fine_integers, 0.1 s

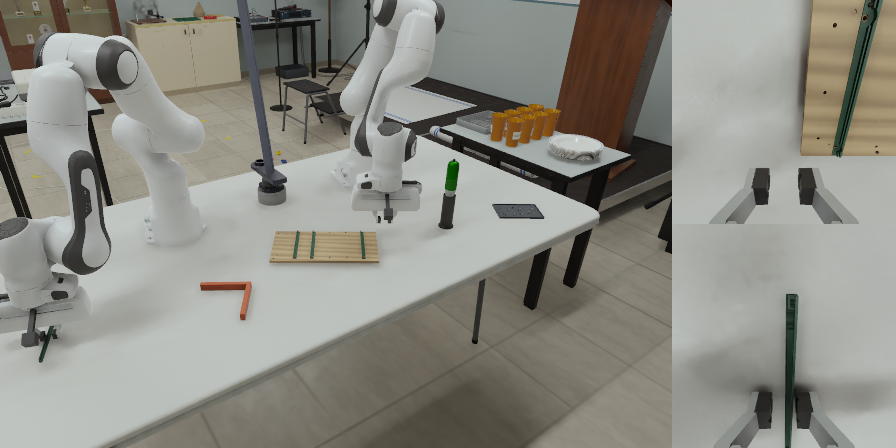R 357 -752 13, 0 -1 -100, -30 -95 1, 18. L 440 152 77, 0 -1 -100, -55 -83 0, 22. Camera 1429 -676 786, -73 48 -49, 55 83 0
35732,-75159,1346,30979,-4821,5,1753,43977,15238,7741,30024,-9087,59,2160

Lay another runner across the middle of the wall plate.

35526,-75945,1892,30966,-4829,46,1753,43979,15254,7745,30025,-9087,49,2160
